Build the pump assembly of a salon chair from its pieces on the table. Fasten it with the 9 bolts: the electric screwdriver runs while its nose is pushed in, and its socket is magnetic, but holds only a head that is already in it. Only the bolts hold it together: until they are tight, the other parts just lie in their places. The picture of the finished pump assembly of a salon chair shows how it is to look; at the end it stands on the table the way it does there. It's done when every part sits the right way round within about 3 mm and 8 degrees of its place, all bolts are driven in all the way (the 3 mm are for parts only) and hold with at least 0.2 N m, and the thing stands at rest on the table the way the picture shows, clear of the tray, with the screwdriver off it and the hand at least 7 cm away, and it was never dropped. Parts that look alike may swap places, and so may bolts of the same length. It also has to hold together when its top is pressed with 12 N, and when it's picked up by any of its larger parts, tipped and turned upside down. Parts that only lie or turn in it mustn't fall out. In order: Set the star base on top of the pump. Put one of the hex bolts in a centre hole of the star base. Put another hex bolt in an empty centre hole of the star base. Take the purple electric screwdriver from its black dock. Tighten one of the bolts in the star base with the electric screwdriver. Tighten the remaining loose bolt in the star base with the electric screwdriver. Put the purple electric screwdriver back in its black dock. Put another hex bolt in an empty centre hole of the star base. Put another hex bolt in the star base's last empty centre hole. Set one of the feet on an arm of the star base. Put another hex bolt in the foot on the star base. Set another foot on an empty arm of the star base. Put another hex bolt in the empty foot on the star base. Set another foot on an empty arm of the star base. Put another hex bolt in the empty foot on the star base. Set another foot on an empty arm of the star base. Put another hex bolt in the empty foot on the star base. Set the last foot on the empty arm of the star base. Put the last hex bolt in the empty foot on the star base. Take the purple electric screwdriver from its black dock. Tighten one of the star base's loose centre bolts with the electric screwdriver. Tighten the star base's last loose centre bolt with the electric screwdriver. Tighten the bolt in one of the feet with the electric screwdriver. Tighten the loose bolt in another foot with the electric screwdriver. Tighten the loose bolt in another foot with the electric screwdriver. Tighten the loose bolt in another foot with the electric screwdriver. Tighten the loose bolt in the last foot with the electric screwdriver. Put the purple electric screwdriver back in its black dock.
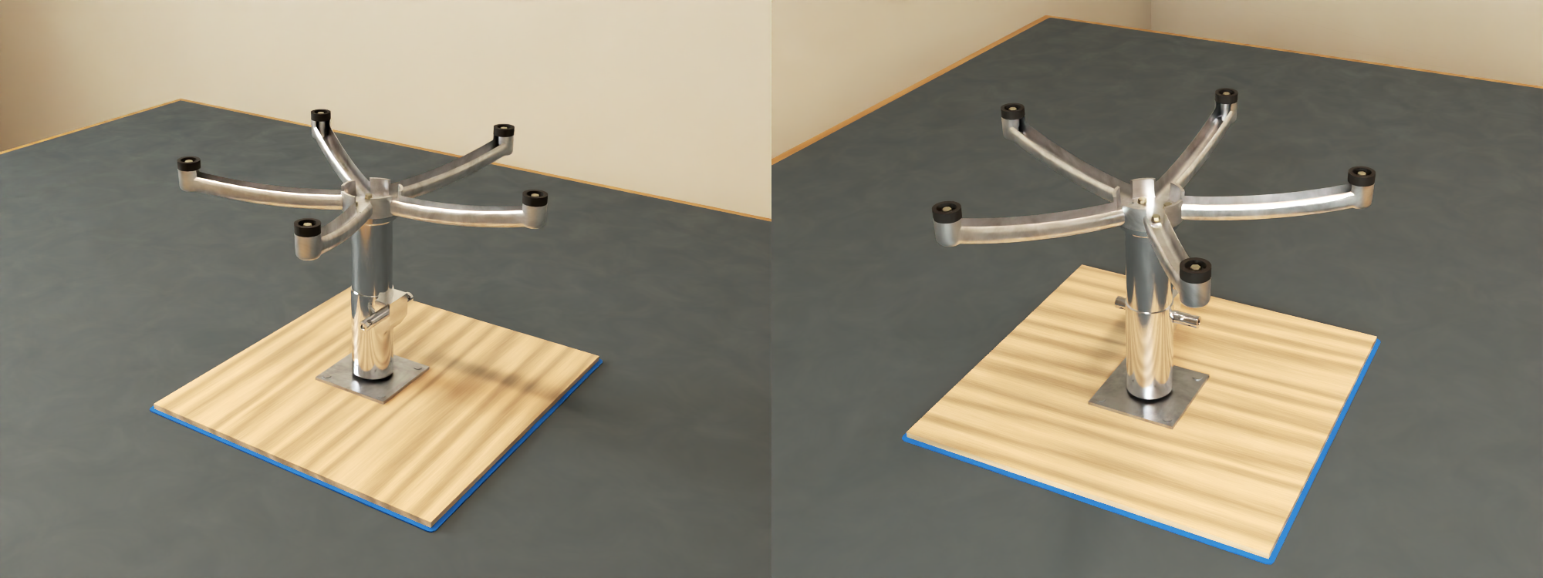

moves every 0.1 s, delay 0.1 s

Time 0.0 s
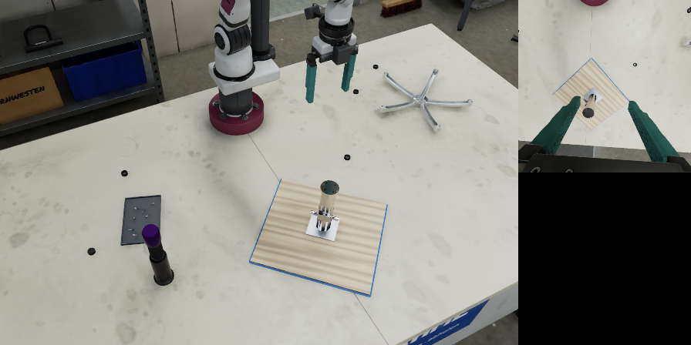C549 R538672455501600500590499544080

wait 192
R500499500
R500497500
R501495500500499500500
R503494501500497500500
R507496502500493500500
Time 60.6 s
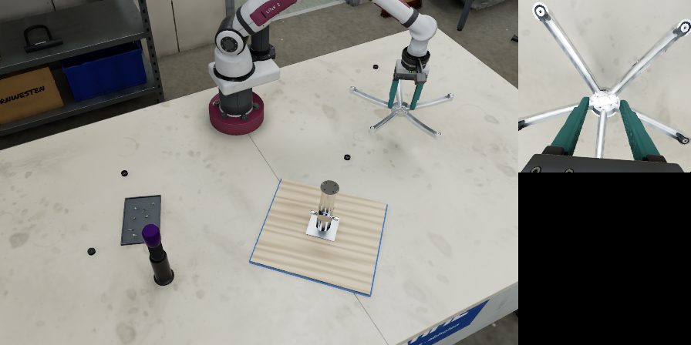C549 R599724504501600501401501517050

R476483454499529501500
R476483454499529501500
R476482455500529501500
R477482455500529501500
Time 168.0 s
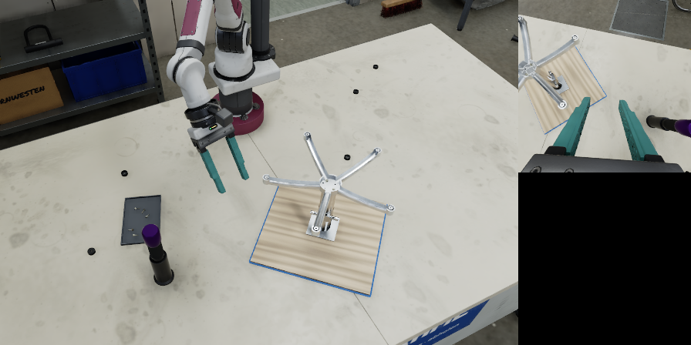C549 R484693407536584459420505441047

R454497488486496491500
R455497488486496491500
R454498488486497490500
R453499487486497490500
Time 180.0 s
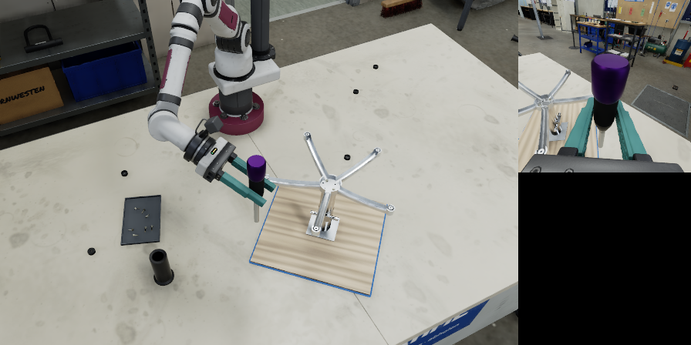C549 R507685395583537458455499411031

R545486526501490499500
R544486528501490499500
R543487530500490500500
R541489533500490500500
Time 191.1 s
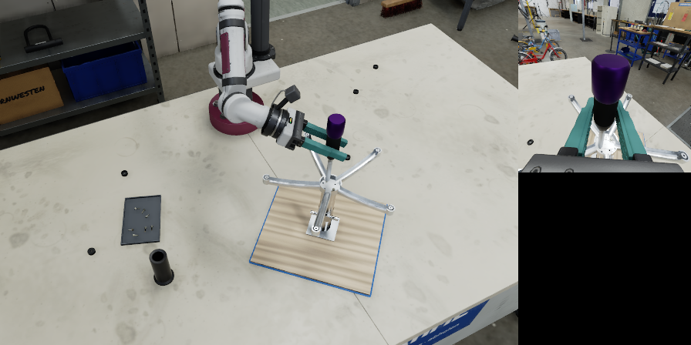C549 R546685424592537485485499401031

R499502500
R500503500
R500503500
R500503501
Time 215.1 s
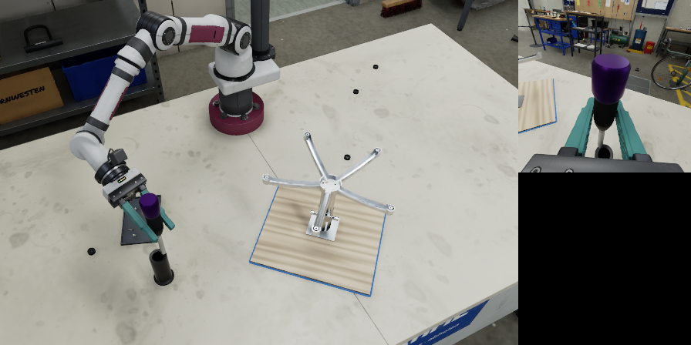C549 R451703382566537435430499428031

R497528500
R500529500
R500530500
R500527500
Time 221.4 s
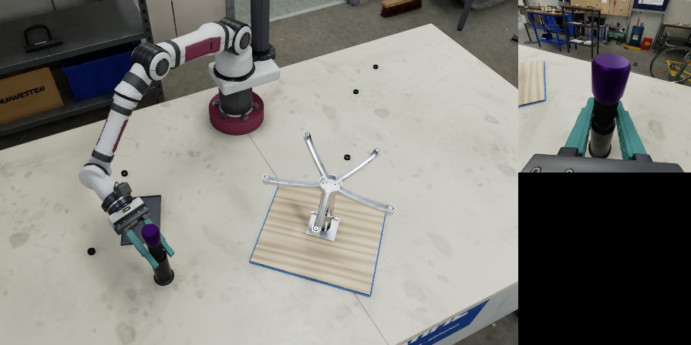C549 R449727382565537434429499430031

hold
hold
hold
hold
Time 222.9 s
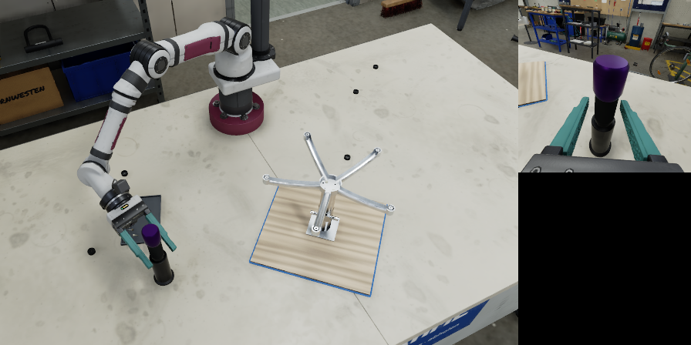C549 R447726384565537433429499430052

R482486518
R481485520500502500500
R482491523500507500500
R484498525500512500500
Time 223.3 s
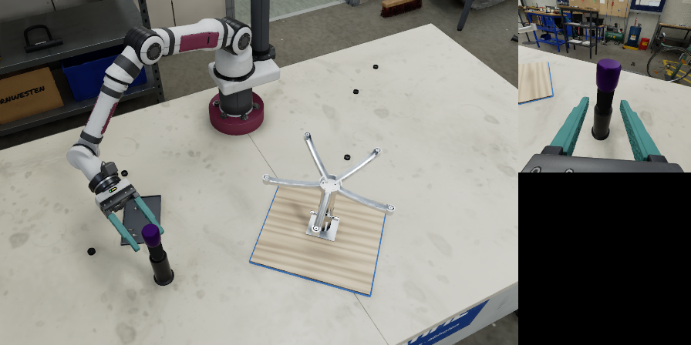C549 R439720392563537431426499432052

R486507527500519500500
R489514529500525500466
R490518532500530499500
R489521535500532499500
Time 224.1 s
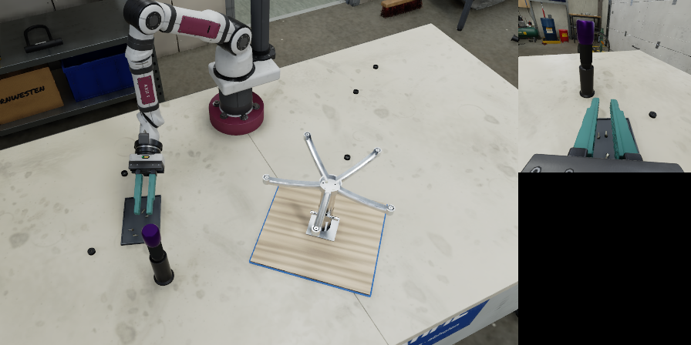C549 R430733419495536407400500505018

R490525535501532500500
R491524531500529501500
R492521524500522501500
R493518516501515501500
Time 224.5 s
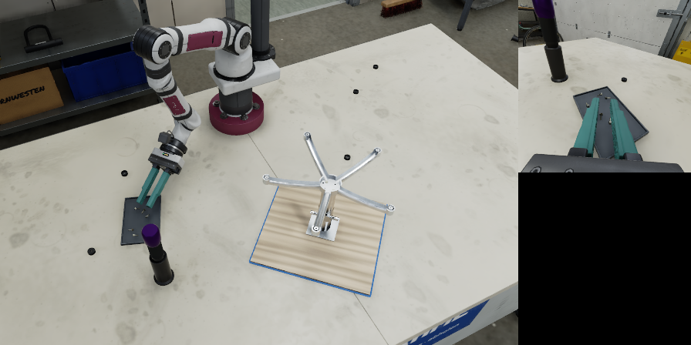C549 R426743432457536417411499545018

R496512507500508500500
R498508502
hold
hold
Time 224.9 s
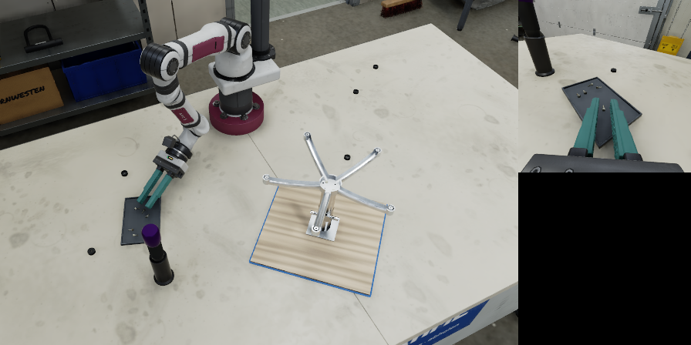C549 R425747435450536422416499554018

hold
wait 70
R500500500500500500493
hold
hold
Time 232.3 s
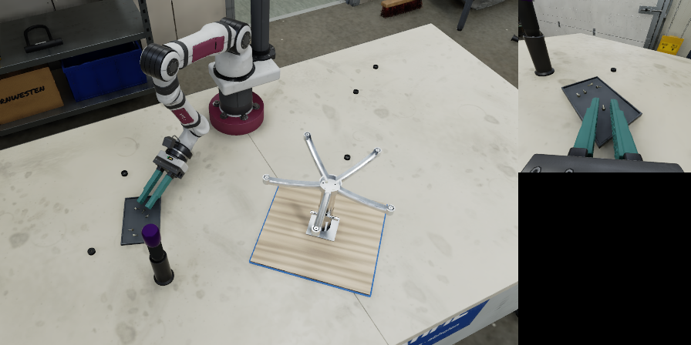C549 R425747435449536422416499554016

hold
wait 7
R499501499500499500500
R499502499500498500500
R499503499500497500500
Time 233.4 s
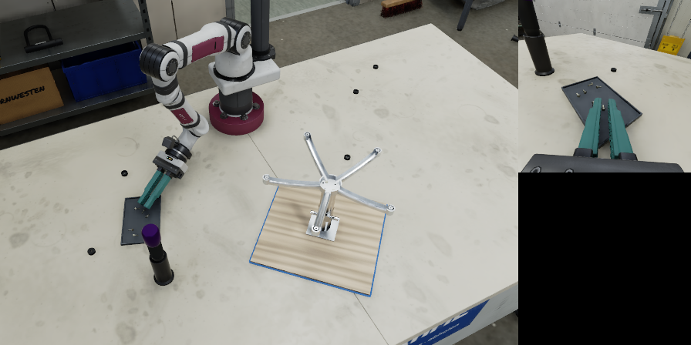C549 R425748435450536421415499553011

R499504499500496500500
R500505498500496500500
R500505499501497500500
hold
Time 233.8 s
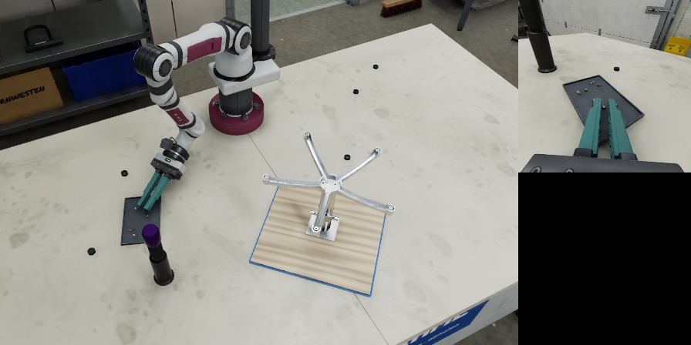C549 R424749434454536419413499549011

R500501500500499500500
R500501500
hold
hold
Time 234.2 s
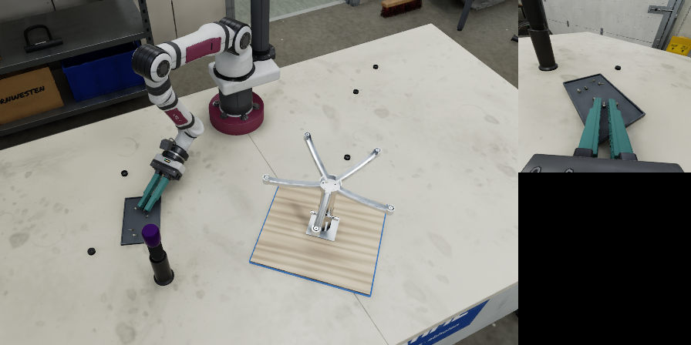C549 R424750434455536418412499548011

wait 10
R500500500500500500495
hold
hold
R500500500500500500497
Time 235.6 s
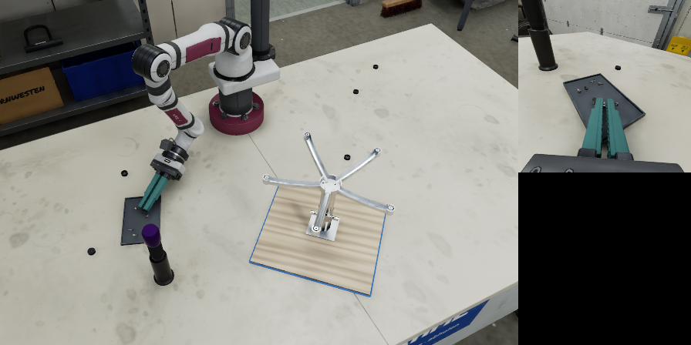C549 R424750434455536418412499548005

hold
hold
R500500500500500500504
hold
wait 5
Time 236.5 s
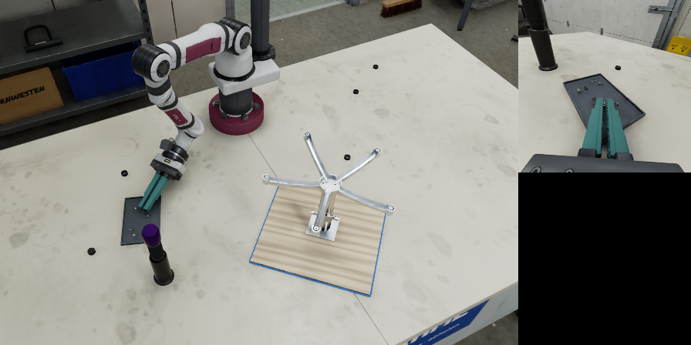C549 R424750434455536418412499548005

hold
hold
hold
hold
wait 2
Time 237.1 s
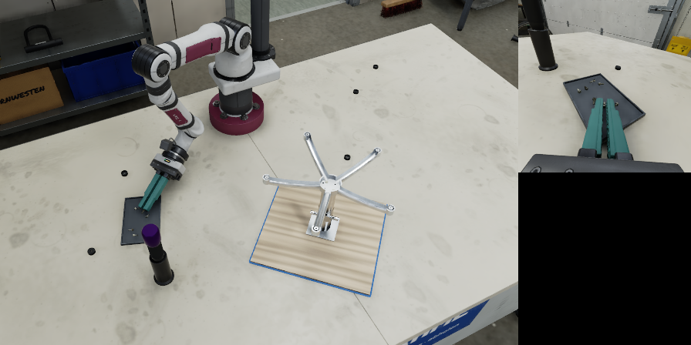C549 R424750434455536418412499548005

hold
hold
hold
hold
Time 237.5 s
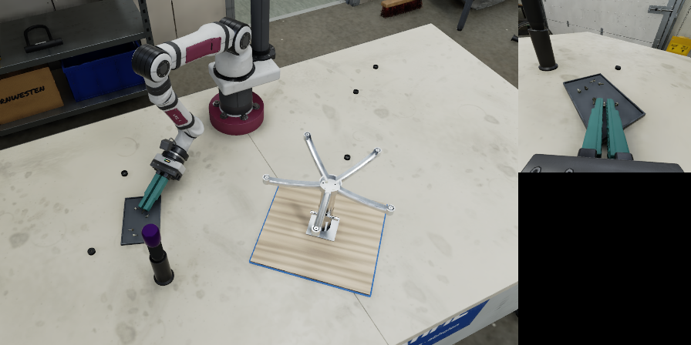C549 R424750434455536418412499548005

hold
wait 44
R501498501
R502494501
R505490501500498501500
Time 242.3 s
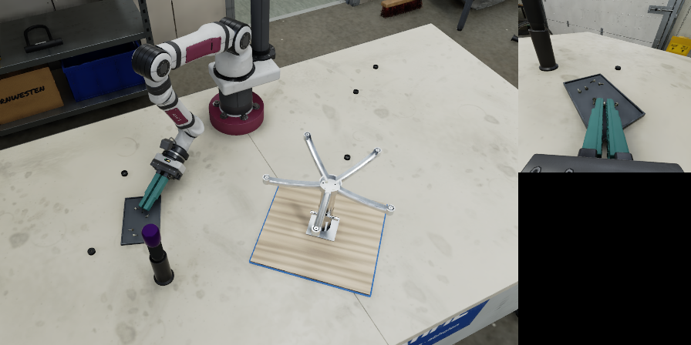C549 R425749435455536418412499548005

R510486498499495503500
R516482492498490506500
R524480487497484509500
R533479481496478512500
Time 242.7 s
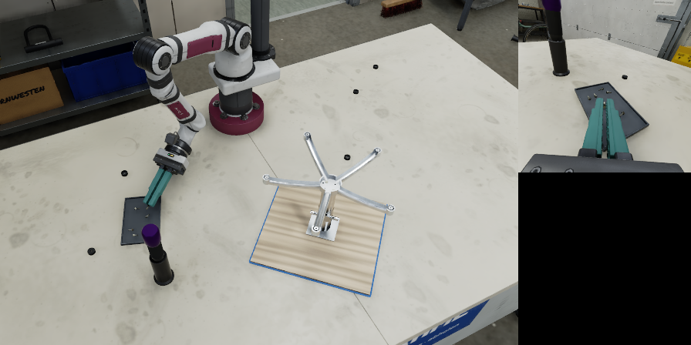C549 R430743433462533414408494539005

R539478478495474515500
R541478478494473516500
R542478479492472516500
R541479480491472517500
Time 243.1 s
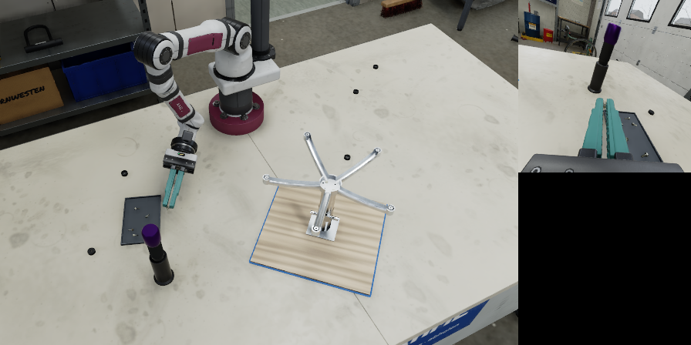C549 R446734424489522403403475506005

R540480482490473517500
R539481485490473517500
R538483488489474518500
R537485489488474518500
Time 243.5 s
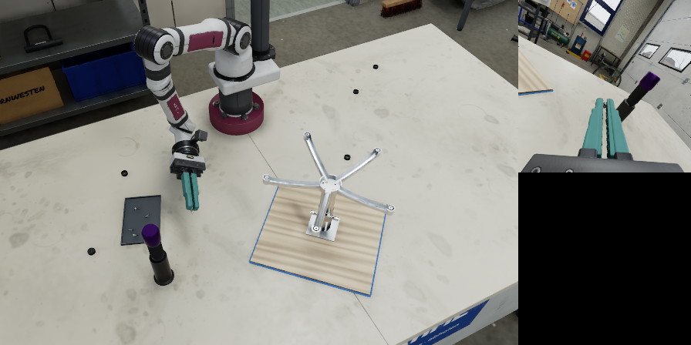C549 R463726417523510403417450475005

R536485490487474517500
R535484491486475517500
R534484493486476517500
R533485493486476517500
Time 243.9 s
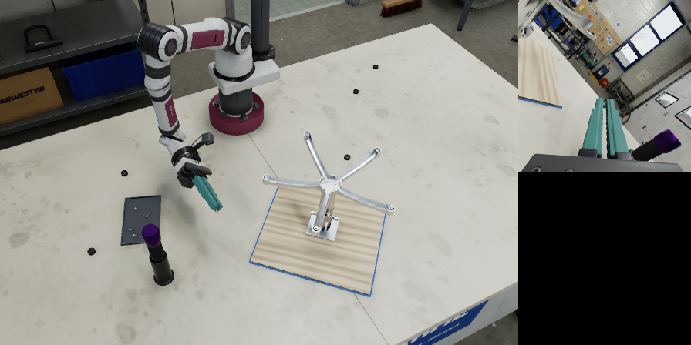C549 R478719412555502416444426462005

R533486494485476517500
R531488496484476516500
R530489497484476516500
R529489498484477516500
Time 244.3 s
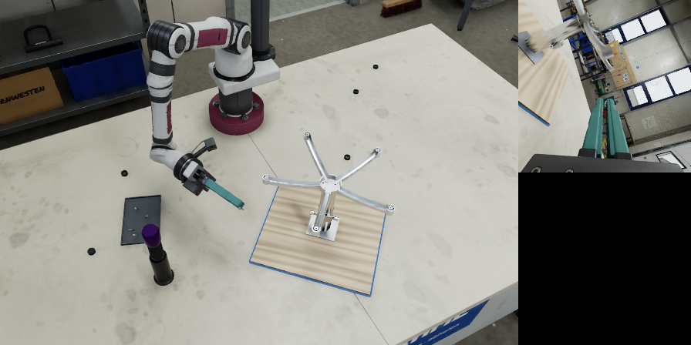C549 R491713410580502440477408467005

R528489499483478516500
R526489499483478515500
R525490500483478515500
R524492502482478515500
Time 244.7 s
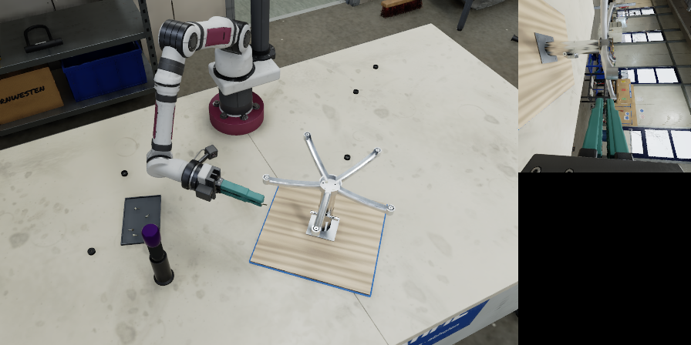C549 R503709409594511468508401488005

R524493503482478515500
R523493504482479514500
R521493506482479514500
R521493507482479514500
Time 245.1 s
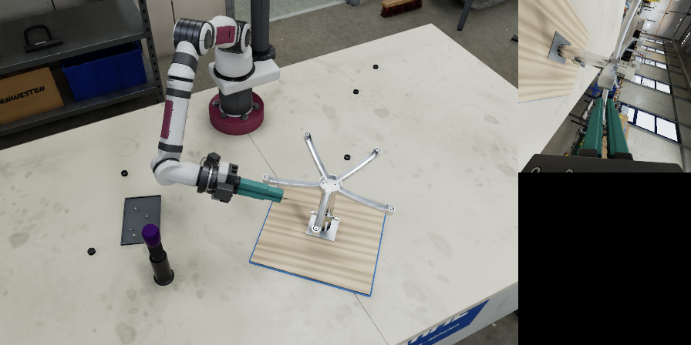C549 R513705410596527494528406521005

R520493507481478514500
R520494508481478514500
R519495508481478513500
R517495508481478513500
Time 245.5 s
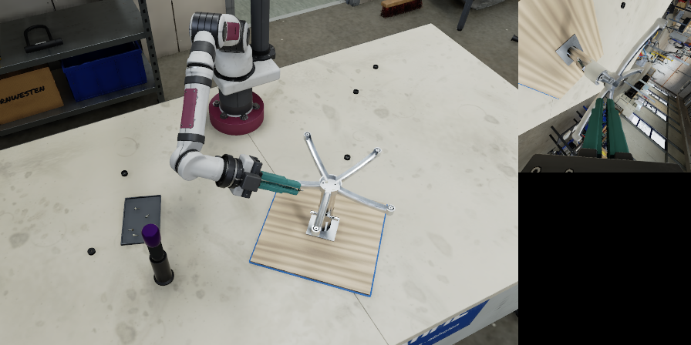C549 R522703414587548514534424555005

R516495509482478513500
R517495509482478512500
R517496508482477512500
R517496508482476513500
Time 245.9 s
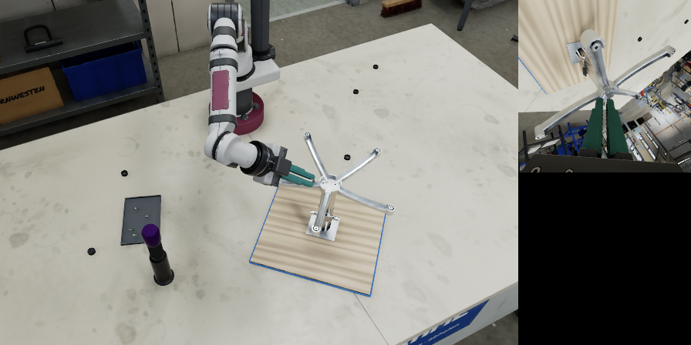C549 R529700417569568524522449583005

R516496508483477513500
R514496507483477512500
R513497506483476512500
R512499506483476513500
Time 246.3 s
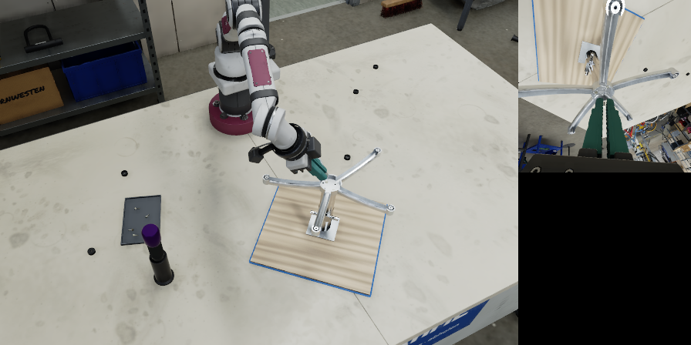C549 R536699420546586524497475597005

R511500505484477513500
R510502504485477512500
R508505502487479510500
R505509501490484508500
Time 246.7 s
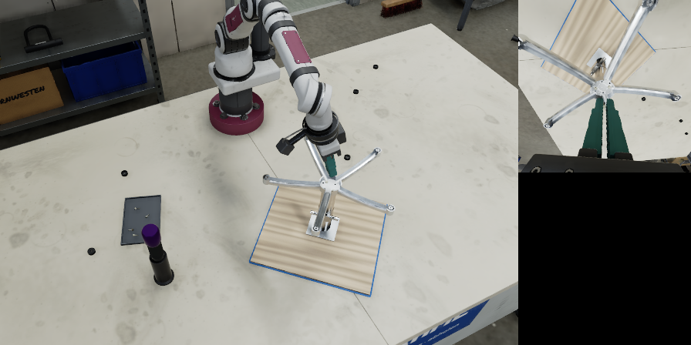C549 R541699422522596514467494594005

R503513501493489506500
R502514500496494503500
R501513500
R501510500
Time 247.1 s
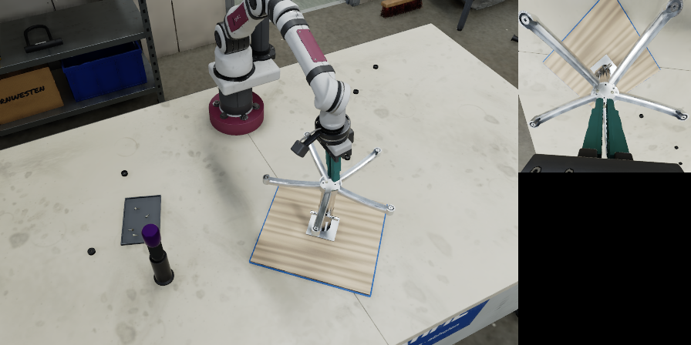C549 R542705423513599508454499589005

R500506500
hold
hold
R500500500
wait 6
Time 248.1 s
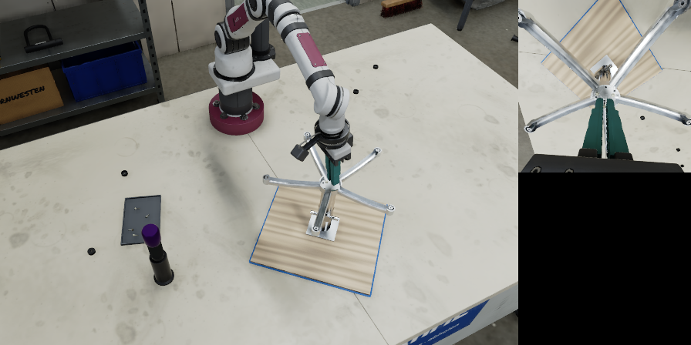C549 R542707423514599508454499589005

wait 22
R501501500
R501503500
R500504500
R500504501
R500503501
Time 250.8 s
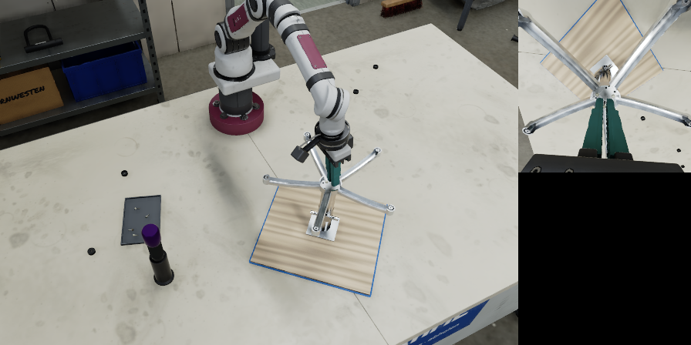C549 R542708423514599508454499589005

R500502500
R499502500
R499502500
hold
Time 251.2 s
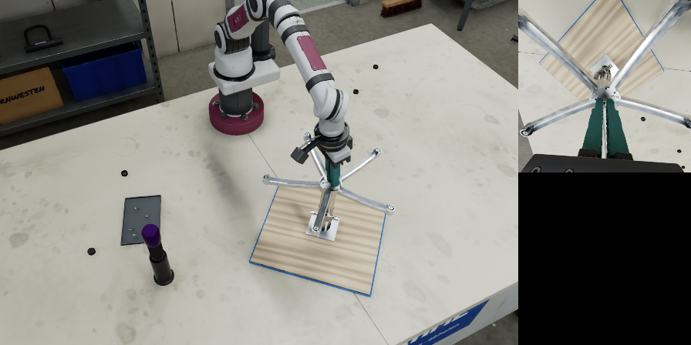C549 R542709423514599508454499589005

R500501500
hold
hold
hold
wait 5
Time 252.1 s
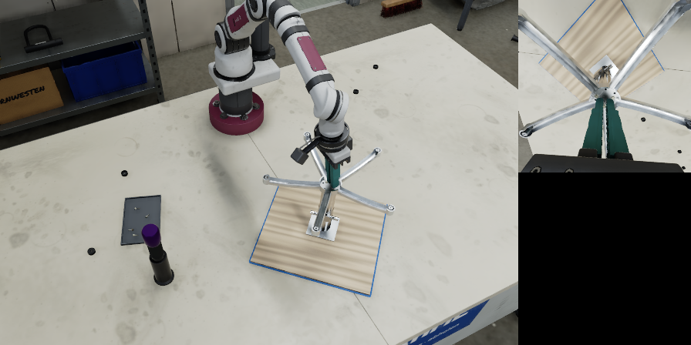C549 R542709423514599508454499589005

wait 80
R500501500
hold
R500501500
R500501500
R500501500
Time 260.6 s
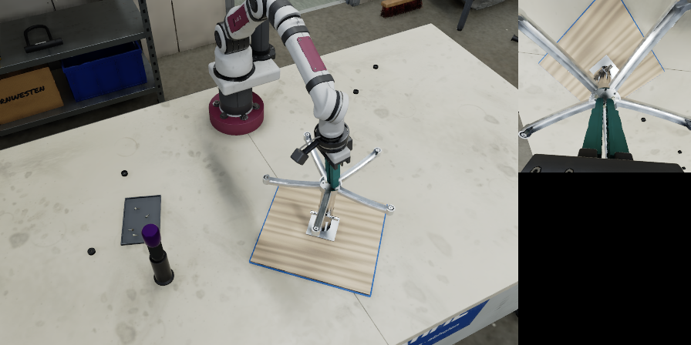C549 R542710423514599508454499589005

R500501500500500500515
R500501500500500500504
hold
hold
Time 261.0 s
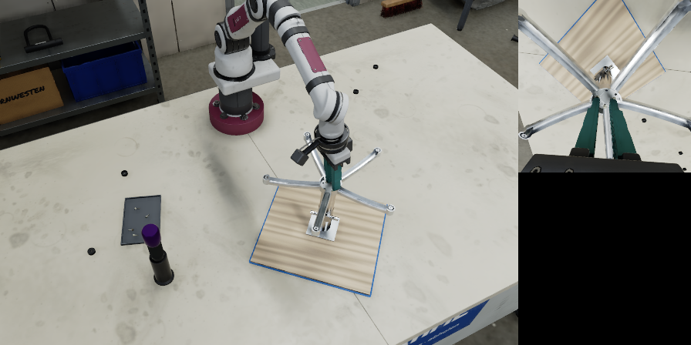C549 R542710422514599508454500589018

hold
hold
hold
hold
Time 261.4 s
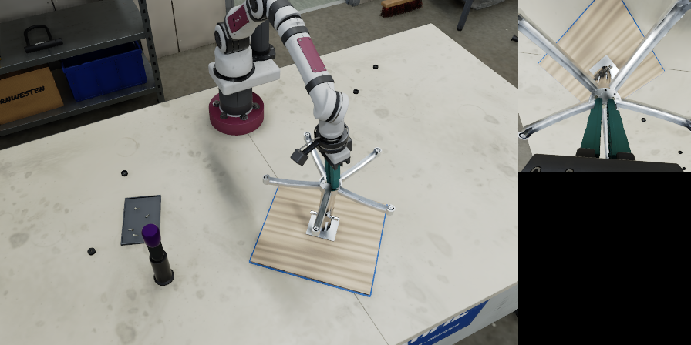C549 R542710423514599508454499589008

hold
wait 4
R499500500
R497500499
R496499498
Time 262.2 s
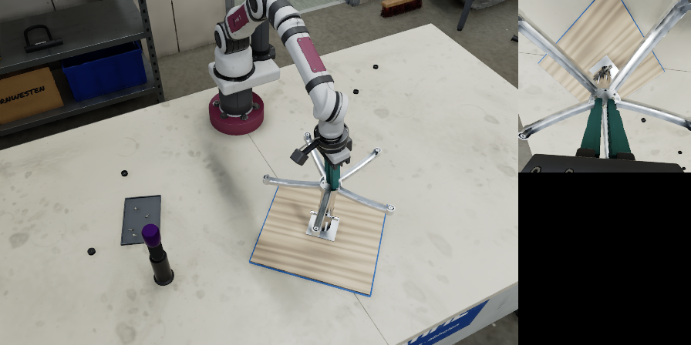C549 R542710423514599508454499589008

R497497498
R499496499
R499493500
R499490500
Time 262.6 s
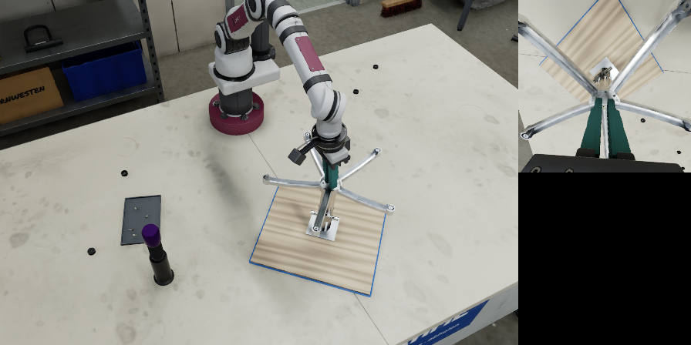C549 R541709422514599508454499589008

R497486500
R492483499500501501500
R483481499500503501500
R473481500500505501500
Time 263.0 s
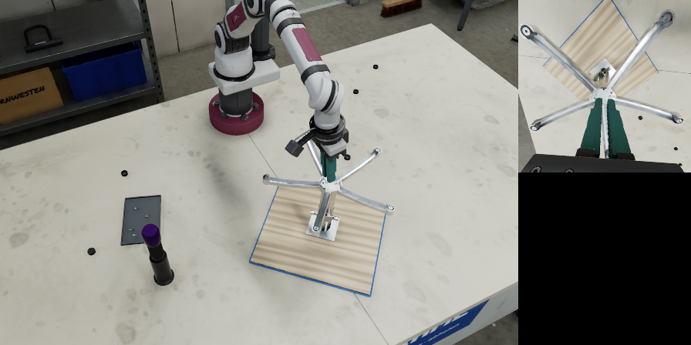C549 R538702422513599508455499589008

R464484500500506502500
R457488499500508502500
R453491498500508502500
R450494498500508503510
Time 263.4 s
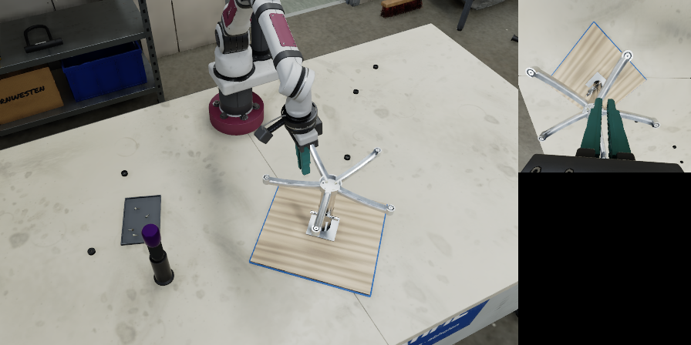C549 R522696422513599506465499594008

R450499498500508503500
R450505499500509503500
R452511500500508503500
R453516501500508503500
